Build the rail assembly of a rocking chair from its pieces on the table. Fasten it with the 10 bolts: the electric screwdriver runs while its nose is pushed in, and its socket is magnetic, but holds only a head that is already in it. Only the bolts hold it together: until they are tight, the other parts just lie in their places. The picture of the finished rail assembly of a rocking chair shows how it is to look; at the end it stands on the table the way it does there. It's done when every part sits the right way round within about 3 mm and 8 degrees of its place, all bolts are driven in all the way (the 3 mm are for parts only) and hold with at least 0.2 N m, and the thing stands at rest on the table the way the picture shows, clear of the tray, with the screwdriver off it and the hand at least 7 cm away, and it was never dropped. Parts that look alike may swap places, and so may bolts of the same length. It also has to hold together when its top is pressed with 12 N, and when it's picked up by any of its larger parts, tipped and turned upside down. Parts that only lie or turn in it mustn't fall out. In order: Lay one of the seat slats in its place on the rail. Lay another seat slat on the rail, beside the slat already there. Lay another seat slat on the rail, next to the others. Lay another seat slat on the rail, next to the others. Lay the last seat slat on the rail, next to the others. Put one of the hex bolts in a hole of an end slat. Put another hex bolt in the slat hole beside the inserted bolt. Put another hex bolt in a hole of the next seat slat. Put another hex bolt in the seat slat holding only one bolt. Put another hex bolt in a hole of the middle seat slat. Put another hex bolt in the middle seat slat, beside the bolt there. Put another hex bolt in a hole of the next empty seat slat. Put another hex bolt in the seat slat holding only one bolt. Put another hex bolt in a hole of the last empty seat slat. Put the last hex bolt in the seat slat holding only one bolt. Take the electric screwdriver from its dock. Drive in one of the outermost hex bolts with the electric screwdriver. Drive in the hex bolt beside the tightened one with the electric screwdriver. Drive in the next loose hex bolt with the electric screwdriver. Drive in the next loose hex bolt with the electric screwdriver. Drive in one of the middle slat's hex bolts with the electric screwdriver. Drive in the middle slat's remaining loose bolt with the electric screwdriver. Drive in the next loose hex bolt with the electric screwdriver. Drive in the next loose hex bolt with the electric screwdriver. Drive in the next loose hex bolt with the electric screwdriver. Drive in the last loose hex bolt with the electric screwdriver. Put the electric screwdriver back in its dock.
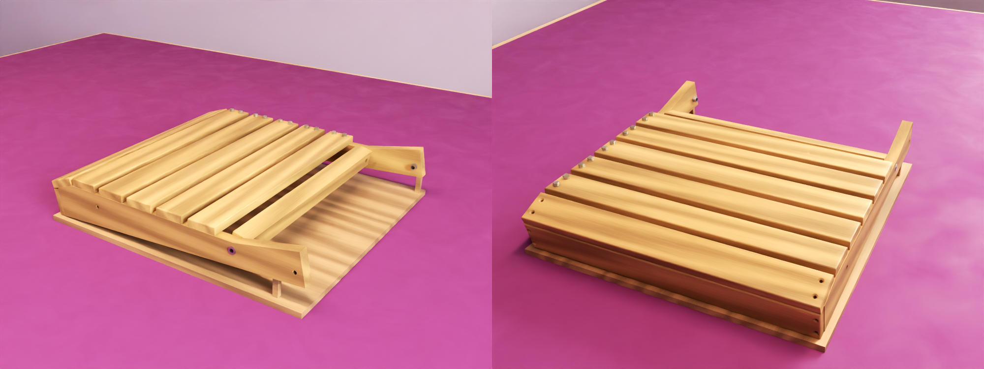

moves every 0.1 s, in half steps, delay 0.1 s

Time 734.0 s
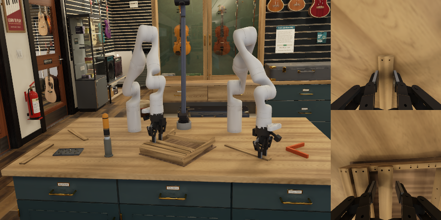C514 R484642650498600503567500574042e474499695 L615653611499600501420500440031e600507651

L502484499
L498466501500502500500
L492438506500506500500
L481420515500514500500
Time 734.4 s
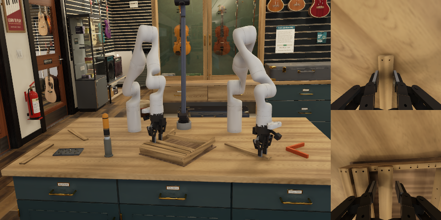C514 R484642650497600503567500574043e474499695 L615648611499600501419500441031e600503656

R499498503497498503500 L468416525500524500500
R497498503493498508500 L455424537502534499500
R497496508488496512500 L448430541502538499500
R493496510482494514500 L447434539503538501500
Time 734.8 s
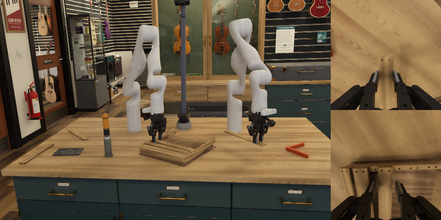C514 R483642650494600499566505575043e477498698 L608631617500600500409500458031e597493672

R492494512481492515500 L447444539503538501500
R492496512481492515500 L448450536501538502500
R495496509485494511500 L449454534501540502500
R495498504493498508500 L453458532500540500500
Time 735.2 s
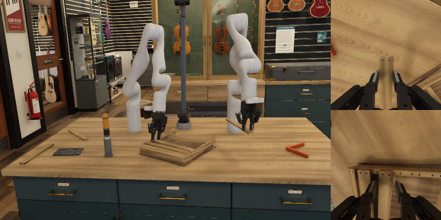C514 R482641652484598486561520577043e484497708 L597619625499600501401499485031e597487685

R491498495495500504500 L449464534502538499500
R491500491 L447470534503538501500
R488500488 L446474531501538502500
R489500490 L445478529501538502500
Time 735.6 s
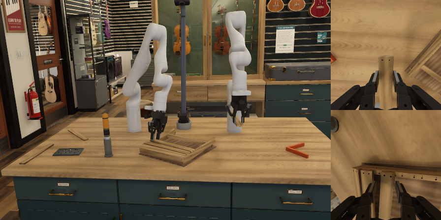C514 R480641652482597483560524577043e486497709 L588612631499600501401499510031e597484692

R491500489 L442480528500538500500
R493500490 L444484527500538500500
R494500492 L446486526501540502500
L448488526503540501500
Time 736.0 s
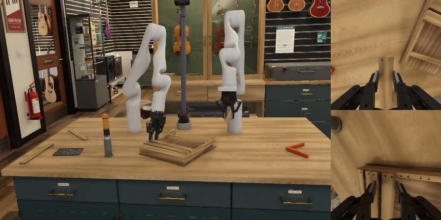C514 R478641649482597483560524577043e484497707 L575608638499600501409499541031e597483698

L445490524501538502500
R500500500 L443492523501538502500
L442492522501538502500
R501496502 L441494520500538500500
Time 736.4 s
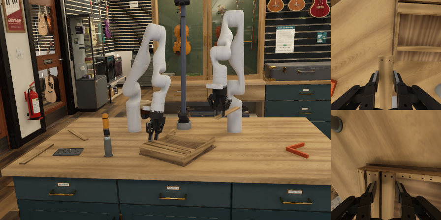C514 R478641649482597483560524576043e484497707 L565606642499600502422498562031e596483699

R501490502 L441494520500538500500
R503480501 L443496519500538500500
R502474499 L444496516501538502500
R499462498 L443498515501538502500
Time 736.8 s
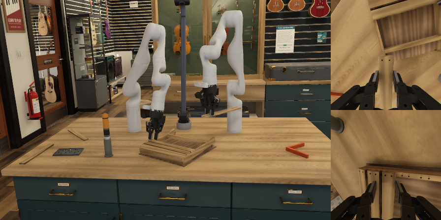C514 R478638649482597483560524577043e483495710 L552605647500600502445498584031e593483697

R488442492503496501500 L441496511501538502500
R477422478503492501500 L440500514501540502500
R460416463505486502500 L440502512499540503500
R451416454505484502500 L440506512498538501500
